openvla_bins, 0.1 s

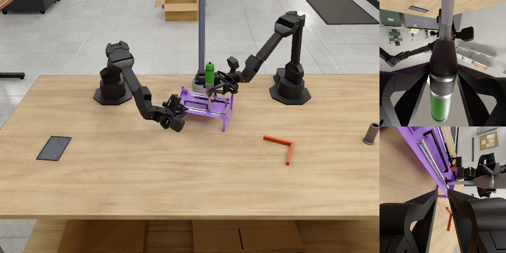R -15 -66 1393, 71 -6 70, 38 -81 -45, 15. L 79 -166 1382, -85 29 -44, 52 53 -67, 36. Camera 956, -1 -78 -63

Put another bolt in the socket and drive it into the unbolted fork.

123 133 127 124 127 131 68 128 129 128 127 128 128 101
